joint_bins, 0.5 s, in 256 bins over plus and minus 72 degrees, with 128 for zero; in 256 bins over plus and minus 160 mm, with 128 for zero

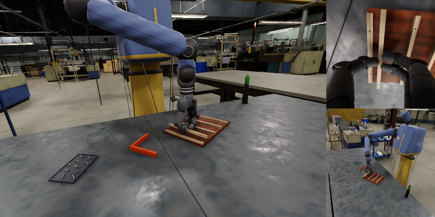R joints 80 17 -110 88 -67 -9 41, 732 2 41, -1 0 -100, -50 87 0, 4, tips 0 -15 158, 15 11 160, -15 11 160. Torso joints 842. Base. Camera 1343 -292 374, -91 27 -31, 30 95 -6

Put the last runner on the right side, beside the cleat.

131 134 127 122 130 133 116 0 128 128 128 128 127 128 128 128 128 129 128 128 128
